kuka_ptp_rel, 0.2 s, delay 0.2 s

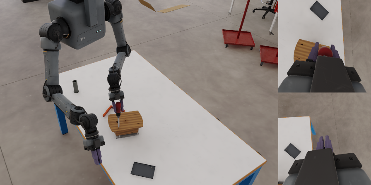R joints 14 23 6 85 -14 -65 21, 617 -493 1152, 55 -31 -77, -27 -94 19, 8. L joints 7 12 -61 101 9 -69 22, 373 -74 1055, 42 -26 -87, -54 -84 -1, 39. Torso joints 726. Base. Camera 1255 -1006 2277, -47 61 -64, 78 63 3

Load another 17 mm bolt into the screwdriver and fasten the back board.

R: GRIP(8.8)
L: PTP_REL {A1 0.27, A2 -0.49, A3 -0.06, A4 -0.59, A5 0.01, A6 0.05, A7 0.00}
L: GRIP(0.3)
